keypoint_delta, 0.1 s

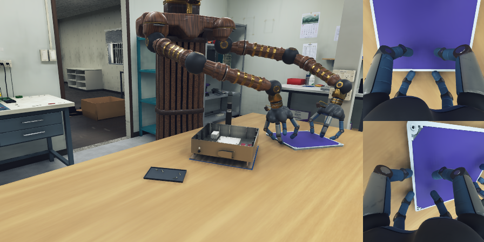R 561 408 1280, 33 94 8, 82 -24 -52, 74, tips 0 -51 178, 43 0 177, 0 42 177, -50 -3 179. L 805 409 1337, -31 95 -8, -82 -22 53, 80, tips 0 50 179, 49 0 179, 0 -50 179, -50 0 179. Base. Camera 1198, 0 25 97, 100 -1 0

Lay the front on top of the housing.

R503503503509498497501497502t500504500i502500500m500502500r505504499 L495503498508500492483496507t500500500i500500500m507506498r506510499 B500500500
